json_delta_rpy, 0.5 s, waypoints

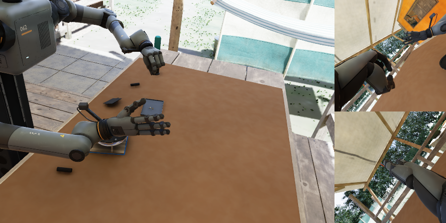R 672 -253 1029, 54 79 30, 77 -60 22, 47, tips 71 87 86, 34 146 93, 6 157 97, -22 148 93. L 613 64 984, 47 -46 -75, -43 63 -65, 1, tips 17 -34 108, 25 -59 109, 6 -44 75, -13 -40 67. Base. Camera 836 -936 1478, -13 83 -55, 97 22 10

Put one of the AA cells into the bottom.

{"right": {"position": {"x": 11.1, "y": 29.8, "z": 1.0}, "rotation": {"roll": -0.1, "pitch": 0.0, "yaw": -0.4}, "index": {"index_x": 0.2, "index_y": 0.0, "index_z": 0.0}, "middle": {"middle_x": 0.0, "middle_y": 0.3, "middle_z": 0.1}, "ring": {"ring_x": 0.1, "ring_y": -0.1, "ring_z": -0.1}}, "left": {"position": {"x": -3.9, "y": 28.0, "z": -0.3}, "rotation": {"roll": 0.0, "pitch": 0.1, "yaw": -0.1}, "grip": 0.00, "thumb": {"thumb_x": 0.1, "thumb_y": -0.2, "thumb_z": 0.4}, "index": {"index_x": -0.3, "index_y": -0.1, "index_z": 0.0}, "middle": {"middle_x": 0.0, "middle_y": 0.0, "middle_z": 0.1}, "ring": {"ring_x": -0.2, "ring_y": 0.0, "ring_z": 0.1}}, "base": {"forward": 0.0, "left": 0.0, "turn_left": -12.3}}
